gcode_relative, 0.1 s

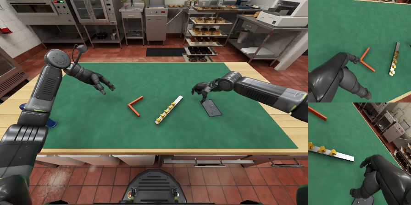R 562 -279 113, 1 -1 -100, 90 44 0, 47, tips 15 4 124, 15 89 125, 6 43 74, -10 40 66, -21 39 60. L 513 244 220, -39 -63 -67, -86 0 51, 96, tips 15 9 124, 24 -101 126, 6 -103 125, -10 -40 66, -22 -39 59. Base. Head 0 46. Camera 104 -1 592, 65 0 -76, 0 -100 0

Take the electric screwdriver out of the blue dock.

T2 G91 G1 X-4.4 Y19.6 Z3.1 A1.1 B-2.6 C-0.2 S94.1
T2 M100 (thumb) 0.0 -2.0 1.0
T2 M100 (middle) -0.1 1.8 0.0
